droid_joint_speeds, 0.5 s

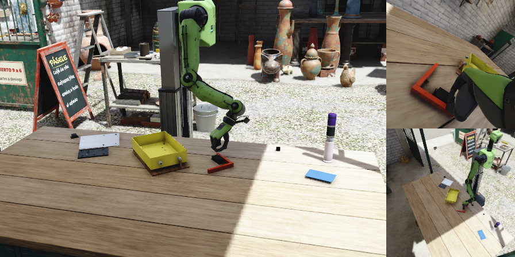R joints 6 33 65 -94 120, 331 -528 803, 0 -2 -100, -65 -76 2, 0, tips 18 42 106, 20 52 107, 7 45 63, -10 43 56. Torso joints 829. Base. Camera 839 -2149 1590, -34 87 -37, 93 36 -3

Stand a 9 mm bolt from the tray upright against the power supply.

[0.04, -0.03, -0.16, 0.14, -0.01, 0.99, 0.000, 0.000, 0.000, 0.000, 0.000, 0.000, 0.000, 0.000, 0.000, 0.000, 0.000, 0.000, 0.000, 0.000, 0.000, 0.000]
